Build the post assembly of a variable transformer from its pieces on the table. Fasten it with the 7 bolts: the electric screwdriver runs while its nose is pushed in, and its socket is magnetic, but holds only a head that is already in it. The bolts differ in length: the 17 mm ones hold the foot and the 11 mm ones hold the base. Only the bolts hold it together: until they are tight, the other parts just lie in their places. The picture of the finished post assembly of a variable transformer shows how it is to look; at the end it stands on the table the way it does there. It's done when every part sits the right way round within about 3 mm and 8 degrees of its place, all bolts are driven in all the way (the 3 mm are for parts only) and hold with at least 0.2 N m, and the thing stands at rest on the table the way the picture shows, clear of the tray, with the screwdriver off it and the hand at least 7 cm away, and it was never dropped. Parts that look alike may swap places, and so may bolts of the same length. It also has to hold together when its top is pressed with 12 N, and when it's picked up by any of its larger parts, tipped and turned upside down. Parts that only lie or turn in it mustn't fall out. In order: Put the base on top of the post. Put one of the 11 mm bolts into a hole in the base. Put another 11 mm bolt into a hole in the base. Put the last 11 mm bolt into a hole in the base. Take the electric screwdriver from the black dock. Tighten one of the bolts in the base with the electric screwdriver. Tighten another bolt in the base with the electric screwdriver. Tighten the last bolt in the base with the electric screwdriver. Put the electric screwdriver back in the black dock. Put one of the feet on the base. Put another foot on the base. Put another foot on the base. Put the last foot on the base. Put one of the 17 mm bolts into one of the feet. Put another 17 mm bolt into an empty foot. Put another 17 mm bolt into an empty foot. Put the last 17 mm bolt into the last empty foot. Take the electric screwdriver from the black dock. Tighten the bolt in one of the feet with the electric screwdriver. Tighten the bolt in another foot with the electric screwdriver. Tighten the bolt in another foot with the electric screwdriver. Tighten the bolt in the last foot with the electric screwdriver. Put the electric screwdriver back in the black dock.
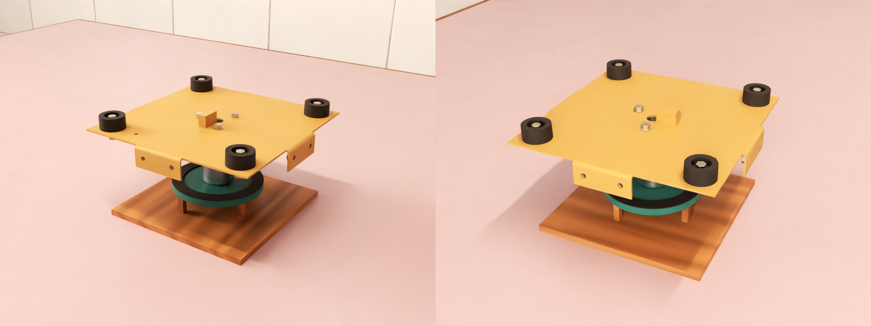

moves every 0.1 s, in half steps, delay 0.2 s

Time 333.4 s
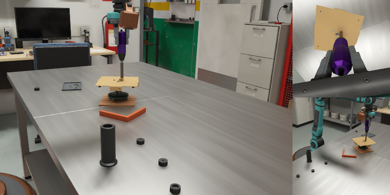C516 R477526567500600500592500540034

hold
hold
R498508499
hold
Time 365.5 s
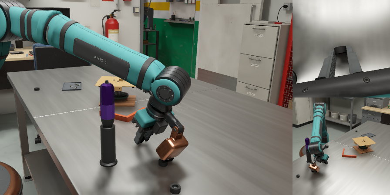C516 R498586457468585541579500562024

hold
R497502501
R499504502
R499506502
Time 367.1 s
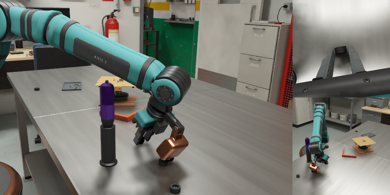C516 R498586457468585541578500562038

hold
hold
hold
hold
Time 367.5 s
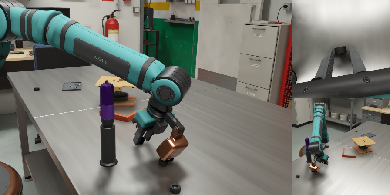C516 R498586457468585541578500562033

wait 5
R497498501500500500500
R499498502498500496500
R499498502491500492500
R497496501483500486500
R497494501475500480500
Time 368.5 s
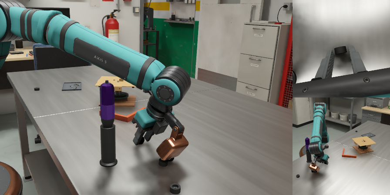C516 R498586457468586540578500562033

R497492501469500474500
R496492502462500470500
R496492502459500468500
R496494502457500467500
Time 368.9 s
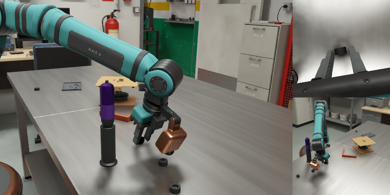C516 R498586457477593529578500562033

R499494502457500464500
R499496502457500464500
R497494501457500464500
R496494502456500465500
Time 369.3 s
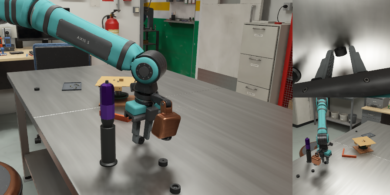C516 R498586457494599508578500562033

R496494502456500465500
R498496503457500464500
R498496503457500464500
R498496503457500464500
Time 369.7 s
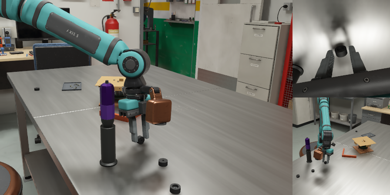C516 R498585457511598485579500562033

R498496503456500465500
R498496503456500465500
R498496503456498465500
R498496503457498467500
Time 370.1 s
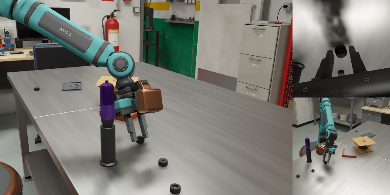C516 R498585457528589464579500562033

R497496505459498468500
R497496505464500471500
R498496503467500473500
R498496503474498478500
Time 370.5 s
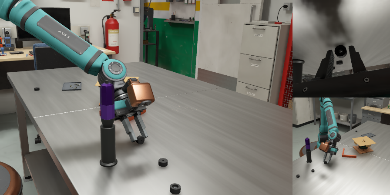C516 R498585458542573446579500562033

R499496502481498482500
hold
hold
hold
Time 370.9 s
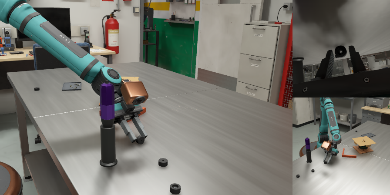C516 R498585458550560437578500562033

R497496501498500499500
hold
hold
hold
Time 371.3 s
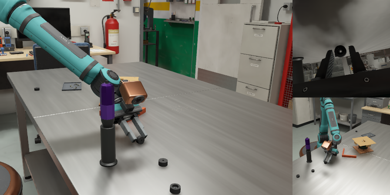C516 R498585458551558436578500562033

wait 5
R497498501
R498502499
R497506498
hold
R497502498
hold
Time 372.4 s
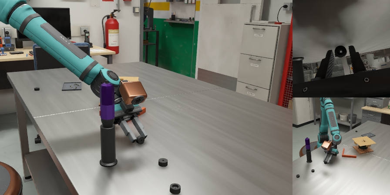C516 R498586458551558436578500562033

hold
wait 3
R497498501500500500467
hold
hold
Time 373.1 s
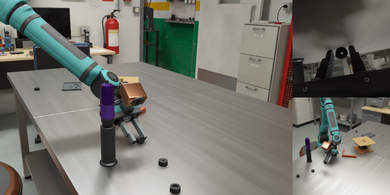C516 R497586458551558436578500562033

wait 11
R499492502
R499482502
R499472502
R499462502502500501500
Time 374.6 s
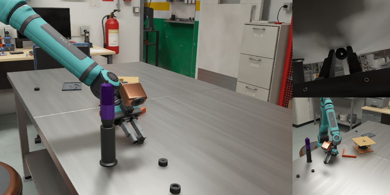C516 R497586458551558436578500562024

R496458502507500504500
R496458507513502509500
R492458512520502516500
R491456518527500521500
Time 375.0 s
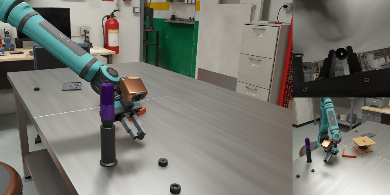C516 R497582458551559437578500562024

R486456524533500527500
R482454538537500527500
R474454553540500530500
R465458573542498531500
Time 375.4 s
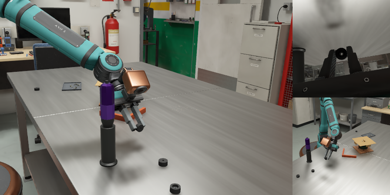C516 R496576460544570444579500562024

R457462592543498533500
R450466606543498533500
R445468617543500533500
R439472623543500533500
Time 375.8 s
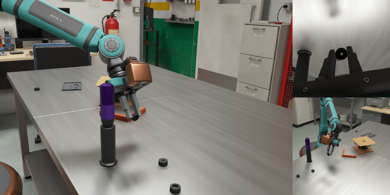C516 R492570469532586460579500562024

R435472625543500533500
R434474627543500533500
R434474627543500533500
R435472625541500532500
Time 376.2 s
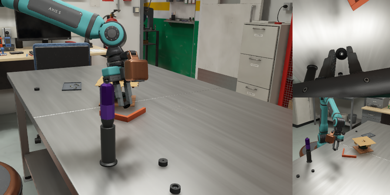C516 R484566486516597480579500562024

R435472625541500532500
R437472622543500533500
R437474622543502533500
R437474622543502533500
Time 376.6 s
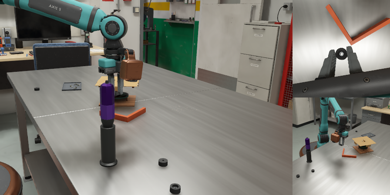C516 R475563505500600501579500562024

R439474620541502532500
R440474618541500532500
R443478613539500531500
R448484602534500528500
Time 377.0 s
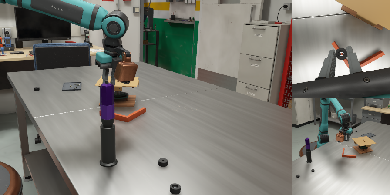C516 R466559523484596522579499561024

R454494590528500523500
R463510574521500519500
R470524559514500514500
R478534540
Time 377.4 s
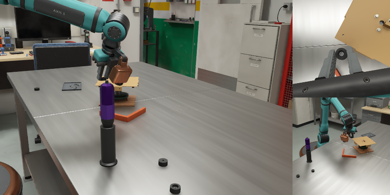C516 R458556539470587539579499562024

R486530524504502505500
R492520512
hold
hold
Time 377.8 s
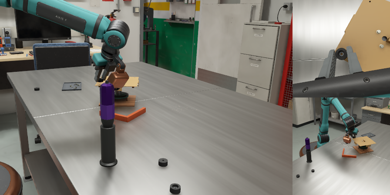C516 R455560547465582545579500562024

hold
hold
hold
hold
hold
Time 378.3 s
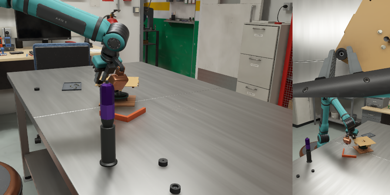C516 R454562548465582545579500561024

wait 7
R496498502
R495502504
R494506508
R494508508
R496508507
R495508504
R496508502
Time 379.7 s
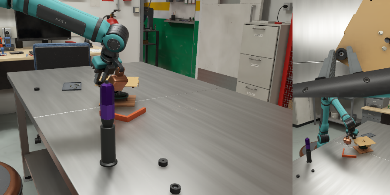C516 R454563549465582545579500561024

R497498501
hold
hold
hold
hold
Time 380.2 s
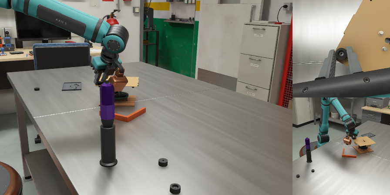C516 R454564549465582545579500561024

hold
hold
R497498501500500500514
R497498501500500500509
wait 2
